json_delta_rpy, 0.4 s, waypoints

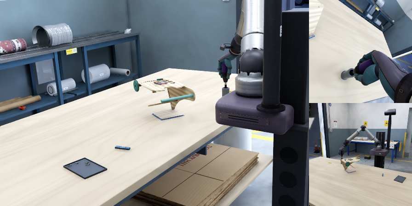R 431 -476 156, 0 0 -100, 92 -38 0, 26, tips 15 26 124, 22 67 126, 4 66 125, -12 61 122, -28 62 109. Base. Camera -511 1321 622, 60 -75 -28, -79 -60 -6

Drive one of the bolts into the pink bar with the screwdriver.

{"arm": {"position": {"x": 1.1, "y": 0.5, "z": 65.1}, "grip": 0.12, "thumb": {"thumb_x": 3.3, "thumb_y": 34.0, "thumb_z": -13.9}, "index": {"index_x": -1.3, "index_y": -21.6, "index_z": -7.3}, "middle": {"middle_x": 0.3, "middle_y": -10.6, "middle_z": -3.4}, "ring": {"ring_x": 0.0, "ring_y": -0.1, "ring_z": 0.0}, "little": {"little_x": 0.1, "little_y": 0.0, "little_z": 0.0}}, "base": {"forward": 0.0, "left": 0.1, "turn_left": 0.0}}
